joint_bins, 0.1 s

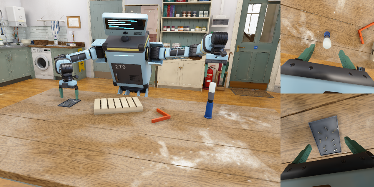R joints 100 53 -76 102 78 -90 46, 514 -297 48, 0 0 -100, -1 100 0, 110. L joints 135 70 -83 55 82 -111 -14, 484 657 267, 0 0 -100, 1 -100 0, 80. Torso joints 360. Base. Camera 1623 489 491, -93 -22 -31, -24 97 2

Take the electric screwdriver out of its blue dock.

133 129 126 129 132 126 129 255 128 128 128 128 128 128 128 186 128 128 128 128
